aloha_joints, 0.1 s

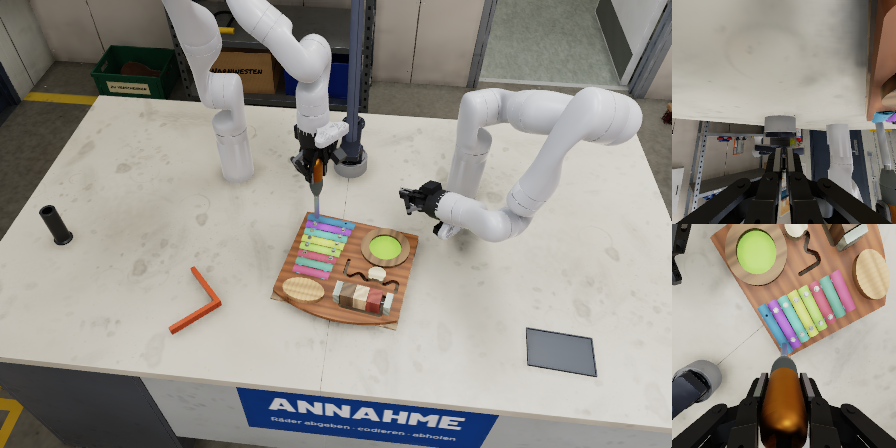R joints 5 20 -64 117 21 55 -29, 241 -66 201, 1 1 -100, 77 -64 0, 34. L joints -22 57 -22 128 -27 53 -17, 186 168 90, -64 -64 -42, 71 -71 0, 4. Camera 1191 87 1103, -65 -7 -75, -11 99 0
[-0.392, 0.994, -0.377, 2.233, -0.464, 0.930, -0.289, 0.04, 0.079, 0.343, -1.110, 2.044, 0.375, 0.962, -0.510, 0.40]

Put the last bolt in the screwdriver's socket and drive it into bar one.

[-0.391, 0.995, -0.380, 2.238, -0.467, 0.920, -0.285, 0.00, 0.081, 0.346, -1.105, 2.057, 0.382, 0.944, -0.515, 0.00]
